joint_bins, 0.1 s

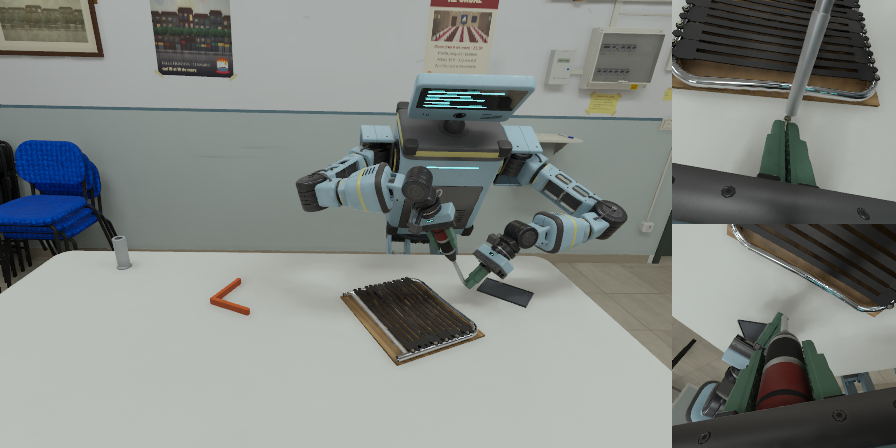R joints 106 40 -70 110 -76 80 94, 452 -83 202, -14 49 -86, -48 -80 -37, 37. L joints 88 42 -84 123 -122 44 6, 422 13 60, 19 -69 -69, -96 -27 0, 2. Torso joints 385. Base. Camera 1411 -408 654, -92 2 -38, 1 100 2

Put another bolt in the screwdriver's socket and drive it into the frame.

127 128 128 128 127 128 128 62 128 128 128 128 128 128 128 0 128 128 128 128
